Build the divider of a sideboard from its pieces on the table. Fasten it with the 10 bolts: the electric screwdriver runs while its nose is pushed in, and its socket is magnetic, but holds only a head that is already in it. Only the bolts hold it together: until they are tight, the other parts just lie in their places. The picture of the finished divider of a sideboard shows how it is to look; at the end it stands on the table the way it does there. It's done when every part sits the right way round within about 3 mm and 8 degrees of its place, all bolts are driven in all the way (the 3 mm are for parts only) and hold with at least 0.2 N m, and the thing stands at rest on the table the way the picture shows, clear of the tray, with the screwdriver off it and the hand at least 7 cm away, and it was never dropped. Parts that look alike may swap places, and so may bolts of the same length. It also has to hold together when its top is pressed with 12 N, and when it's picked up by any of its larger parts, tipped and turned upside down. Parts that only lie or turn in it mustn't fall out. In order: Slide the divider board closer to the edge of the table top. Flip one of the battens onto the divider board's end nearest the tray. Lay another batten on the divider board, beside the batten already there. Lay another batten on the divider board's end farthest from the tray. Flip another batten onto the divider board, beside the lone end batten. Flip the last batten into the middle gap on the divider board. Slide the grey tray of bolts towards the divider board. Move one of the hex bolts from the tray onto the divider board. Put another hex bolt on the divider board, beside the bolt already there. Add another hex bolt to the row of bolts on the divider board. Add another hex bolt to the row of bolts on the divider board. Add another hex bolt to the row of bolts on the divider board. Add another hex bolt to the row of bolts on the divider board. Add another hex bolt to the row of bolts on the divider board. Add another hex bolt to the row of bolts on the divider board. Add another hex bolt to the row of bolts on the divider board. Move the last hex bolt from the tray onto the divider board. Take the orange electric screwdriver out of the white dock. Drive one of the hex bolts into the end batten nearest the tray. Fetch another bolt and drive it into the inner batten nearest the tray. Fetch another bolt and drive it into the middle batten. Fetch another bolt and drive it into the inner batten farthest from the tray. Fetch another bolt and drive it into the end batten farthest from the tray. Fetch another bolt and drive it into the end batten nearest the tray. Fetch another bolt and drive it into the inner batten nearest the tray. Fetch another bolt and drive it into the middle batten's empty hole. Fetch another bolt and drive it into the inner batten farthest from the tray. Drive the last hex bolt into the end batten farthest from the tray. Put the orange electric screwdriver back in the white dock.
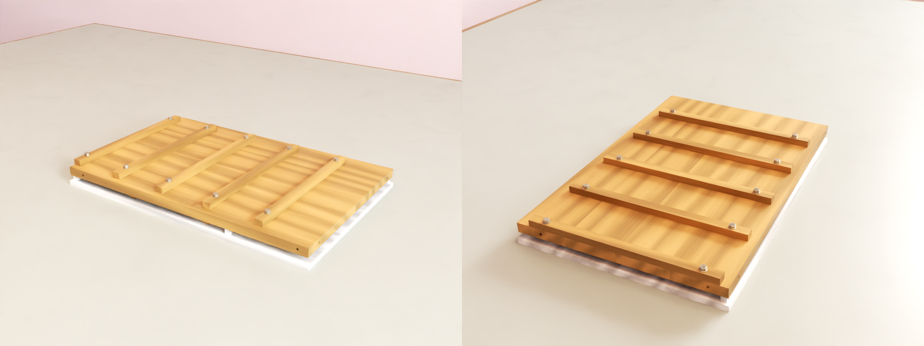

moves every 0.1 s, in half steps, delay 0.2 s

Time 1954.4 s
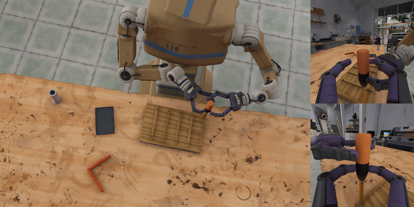C568 R576895399567507426425500433023t500480630i500519630e476911458 L574884399402501480480501598054t500536646i500465647e661909459

R499500503
hold
R498498501
hold
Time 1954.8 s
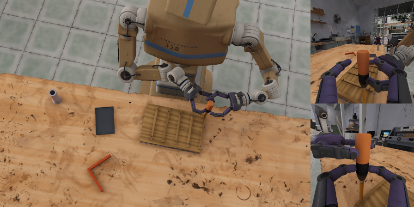C568 R576896399567506426425500433023t500480630i500519630e476911458 L574884399402501480480501598054t500536646i500465647e661909459

hold
R499498503
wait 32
R498494501
R498492501
hold
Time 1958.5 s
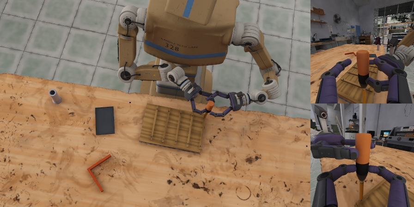C568 R576896399567507426425500433023t500480630i500519630e476911458 L574884400402501480480501598054t500536646i500465647e661909459

hold
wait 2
R500496504
R500498504
hold
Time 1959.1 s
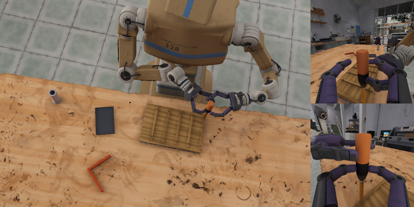C568 R576895399567507426425500433023t500480630i500519630e476911458 L574884399402501480480501598054t500536646i500465647e661909459

R497500504
hold
R498498501
hold
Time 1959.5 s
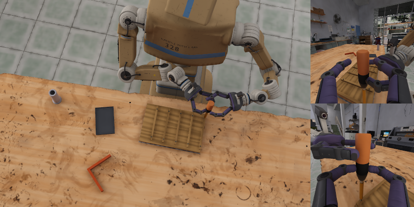C568 R576895399567507426425500433023t500480630i500519630e476911458 L574884399402501480480501598054t500536646i500465647e661909459

hold
hold
hold
hold
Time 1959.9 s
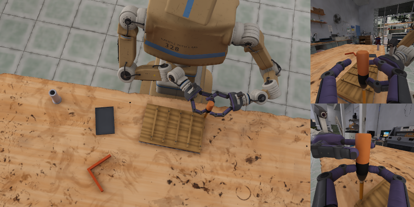C568 R576896399567507426425500433023t500480630i500519630e476911458 L574884399402501480480501598054t500536646i500465647e661909459

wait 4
R499498503
R499500503
hold
R497498504
hold
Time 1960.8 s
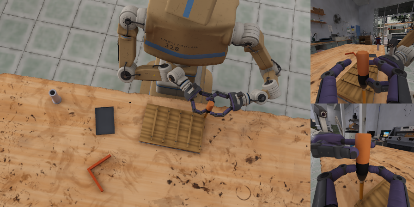C568 R576896399567507426425500433023t500480630i500519630e476911458 L574884399402501480480501598054t500536646i500465647e661909459

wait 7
Lt500499500i500501500
L499498503t500497499i500505499
R499498503 L498502501t500491498i500513497
R499500503 L498504501t500483497i500524494
R497502504 L501506502t500475493i500534488
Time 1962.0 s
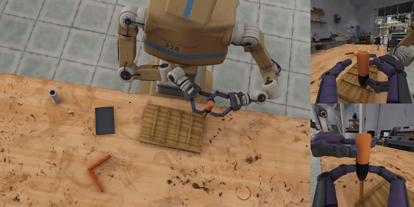C568 R576896399567507426425500433023t500480630i500519630e476912459 L574885399402501480480501598050t500534646i500467646e661909459

L501506502t500504502i500493503
R496500502 L498504501t500509502i500485504
L498502501t500510502i500482504
Lt500505501i500491501
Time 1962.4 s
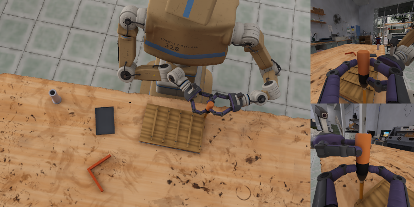C568 R576897399567507426425500433023t500480630i500519630e476912459 L575886399402500480480501598029t500526645i500480645e660909460

Lt500501500i500498500
Lt500499500
Lt500498500i500502500
hold
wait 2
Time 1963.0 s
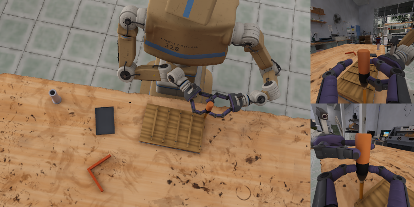C568 R576897399567507426425500433023t500480630i500519630e476912459 L575887399402501480480501598046t500531646i500469647e660909460

hold
hold
hold
hold
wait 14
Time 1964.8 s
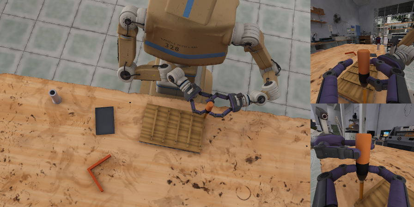C568 R576897399567507426425500433023t500480630i500519630e476912459 L575887399402501480480501598046t500531646i500469647e660909460

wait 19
Lt500496500i500504500
L496498506t500494499i500509498
L496498509t500486496i500520494
L496498509t500480493i500529489
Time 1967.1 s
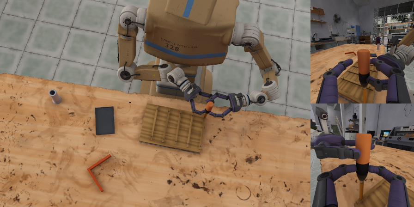C568 R576897399567507426425500433023t500480630i500519630e476912459 L575887399402501480480501598044t500531646i500469647e660909460

Lt500477492i500531487
Lt500483494i500525490
Lt500481493i500528488
Li500530487
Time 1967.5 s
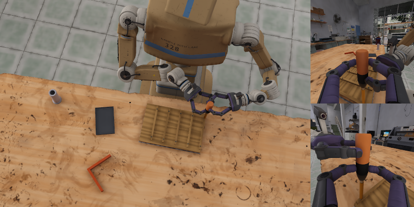C568 R576897399567507426425500433023t500480630i500519630e476912459 L574887400402500480480501598023t500521644i500480644e660909461

Lt500481492
Li500530486
Lt500480492
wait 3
Lt500478490i500533483
R499498503 L499498503t500476489i500536481
R499500503 L499502503
R499500503 L499502503
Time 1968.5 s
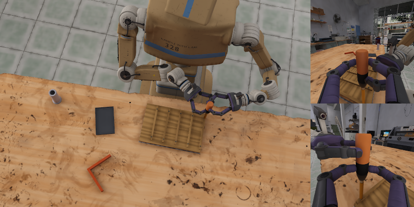C568 R576897399567507426425500433023t500480630i500519630e476912459 L574887400402501480480501598023t500520644i500480645e660909461

R499500503 L499502503
R499502503
hold
hold
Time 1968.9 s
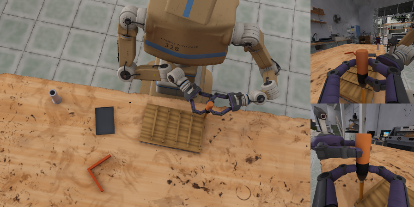C568 R576898399567506426425500433023t500480630i500519630e476912459 L574887400402500480480501598023t500520644i500481645e660909461

Ri500474484
hold
R498500501e496496493 L499500503
R498502501
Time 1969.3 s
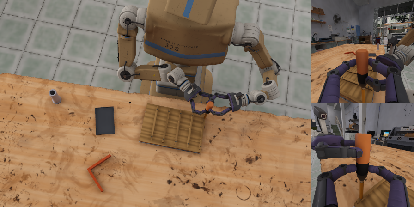C568 R576898399567506426425500433023t500480630i500519630e476912459 L574887400402500480480501598023t500520644i500481645e660909461

L496500502
hold
R499500503
hold
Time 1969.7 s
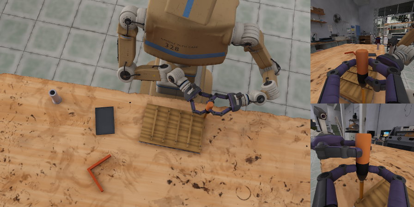C568 R576898399567506426425500433023t500480630i500519630e476912459 L574888400402500480480501598023t500520644i500481645e660910461

L499500503
hold
R501500502 L497500504
L497500504
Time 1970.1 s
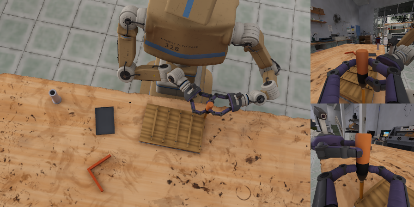C568 R576898399567507426425500433023t500480630i500519630e476912459 L574888400402500480480501598023t500520644i500481645e660910461

Li500536480
R499500503 L497500504
hold
L497500504
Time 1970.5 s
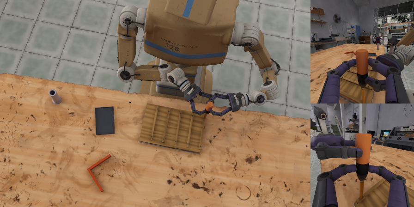C568 R576899399567507426425500433023t500480630i500520630e476912459 L574888400402500480480501598023t500520644i500481645e660910461

hold
hold
hold
hold
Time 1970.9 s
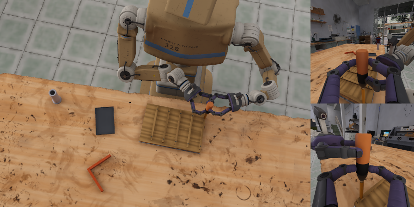C568 R576899399567507426425500433023t500480630i500520630e476912459 L574888400402500480480501598023t500520644i500481645e660910461

R498500501 L496500502
hold
hold
L499498503
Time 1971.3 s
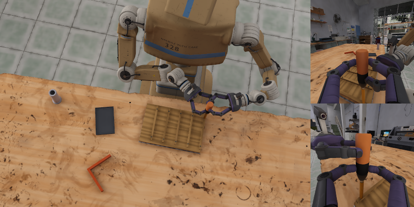C568 R576899399567507426426500433023t500480630i500520630e475912459 L574888400402500480480501598023t500520644i500481645e660910461

L499500503
L499500503
L499500503
hold
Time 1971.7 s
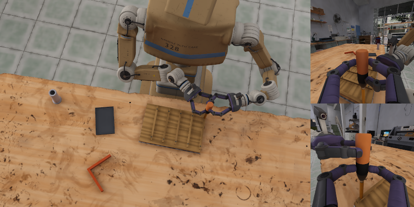C568 R576899399567507426426500433023t500480630i500520630e475912459 L574888400402500480480501598023t500520644i500481645e660910461

R498500501t500518490 L499500503
hold
L499502503
L497500504
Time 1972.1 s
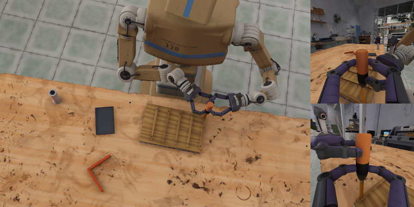C568 R576899399567507426426500433023t500480630i500519630e475912459 L574888400402500480480501598023t500520644i500481645e660910461

L497500504
R499498503
hold
hold
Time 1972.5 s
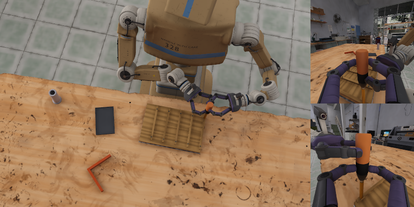C568 R576899399567507426426500433023t500480630i500519630e475912459 L574889400402500480480501598023t500520644i500481645e660910462

L497500504
hold
R498500501
hold
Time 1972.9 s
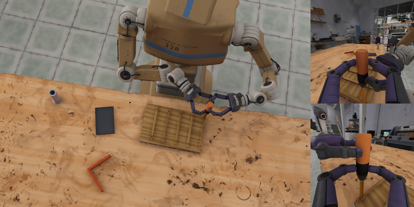C568 R576899399567507426425500433023t500480630i500520630e475912459 L574889400402500480480501598023t500520644i500481645e660910462

hold
Rt500517490i500473482 L498500505i500535482
L500502504
R500500500i500474483 Li500535481
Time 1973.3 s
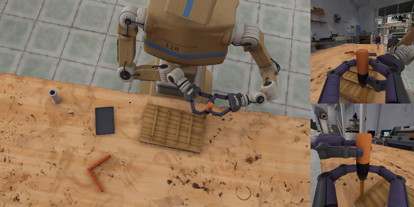C568 R576900399567507426426500433023t500481630i500520630e475912459 L574889400402500480480501598023t500521645i500481644e660910462

hold
L499500503
R499500503
L497502504
hold
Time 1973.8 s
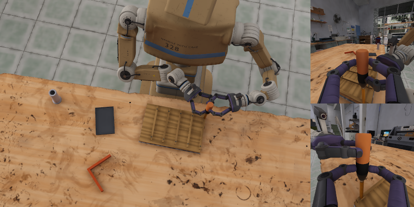C568 R576900399567507426425500433023t500480630i500520630e476912459 L574889400402500480480501598023t500521645i500481644e660910462

hold
R500498500
hold
R501500502
L499502503
R499502503
L497502504
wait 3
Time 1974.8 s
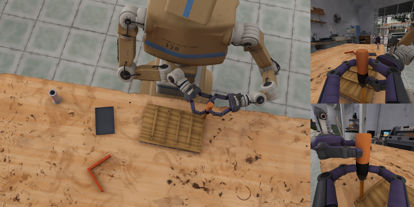C568 R576900399566506426425500433023t500480630i500520630e476912460 L574889400402500480480501598023t500521645i500481644e660910462

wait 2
R498498501 L499500503
R498496501 L498498501
R499494503 L496496502
R499494503 L497496504
hold
R501496502 L497498504
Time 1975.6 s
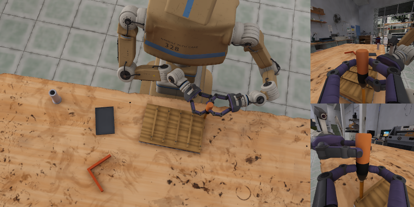C568 R576900399566507426425500433023t500480630i500520630e476912459 L574889400402500480480501598023t500521645i500481644e660910462

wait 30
Rt500517490
hold
hold
hold
hold
hold
hold
hold
hold
hold
hold
hold
hold
hold
hold
hold
hold
hold
hold
hold
hold
hold
hold
Lt500483494i500524490
Lt500496499i500506499
Lt500502500i500499500
Lt500503500i500497500
Lt500504500i500496500
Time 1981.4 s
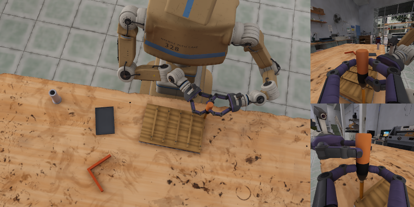C568 R576899399566507426425500433023t500480630i500520630e476912459 L574889400402500480480501598025t500522645i500480645e660910462

R499498503
L499496503
Lt500502500i500498500
Lt500503501i500497501
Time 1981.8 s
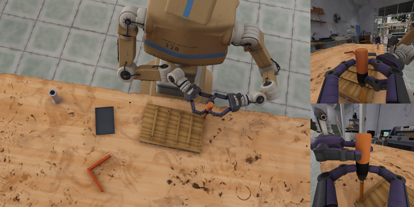C568 R576899399566507426425500433023t500480630i500520630e476912459 L574889400402501480480501598033t500525645i500476645e660910462

Li500496501
Lt500509501i500490501
hold
Lt500507500
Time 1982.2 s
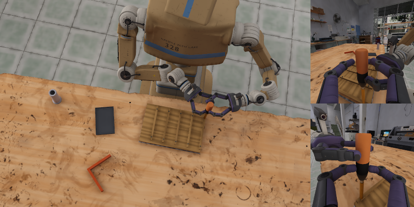C568 R576899399567507426425500433023t500480630i500520630e476912459 L574889400402501480480501598039t500528646i500473646e660910462

Li500496500
hold
hold
hold
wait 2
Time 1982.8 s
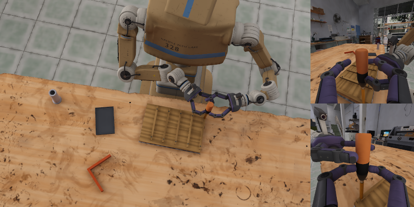C568 R576899399567507426425500433023t500480630i500520630e476912459 L574889400402501480480501598056t500537646i500464646e660910462

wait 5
R498498501501500497500t500516491i500475484 L504498503
R495500498504500494500 L512496505
R491500496507500492500t500515491i500476485 L527496509
R487500493510500488500 L544496511
R486500489512500485500t500515492i500477486 L549496513
R484500490514500484500 L547496512
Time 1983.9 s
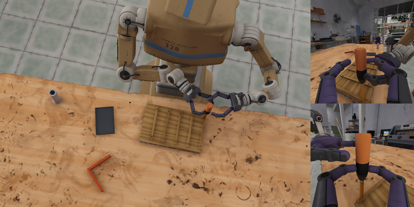C568 R575899398567506426426504433023t500480630i500520630e475912459 L578889401402501480480501598056t500537646i500464646e662909464

R484502490512500485500 L533496508
R484502490512500485500e483494497
R482502491514500484500
R481504489514500484500
